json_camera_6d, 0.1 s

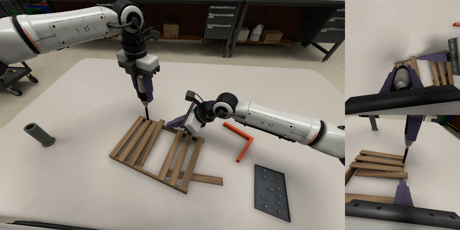R -9 42 594, -63 27 73, 41 -68 60, 0. L -105 -72 536, 1 64 77, 87 38 -33, 36. Base. Head 6 48. Camera 510, 0 -67 -74
{"right": {"position": [-0.009, 0.042, 0.594], "rotation": [-0.663, -0.679, -0.317, 0.412, -0.684, 0.602], "gripper": 0.000}, "left": {"position": [-0.105, -0.072, 0.536], "rotation": [0.499, -0.668, 0.553, 0.867, 0.378, -0.326], "gripper": 0.036}, "base": [0.000, 0.000, 0.000], "head": [0.111, 0.838]}

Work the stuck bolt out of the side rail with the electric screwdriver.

{"right": {"position": [-0.008, 0.056, 0.605], "rotation": [-0.679, -0.674, -0.292, 0.412, -0.678, 0.608], "gripper": 0.000}, "left": {"position": [-0.105, -0.072, 0.536], "rotation": [0.499, -0.666, 0.554, 0.866, 0.374, -0.331], "gripper": 0.000}, "base": [0.000, 0.000, 0.000], "head": [0.112, 0.838]}
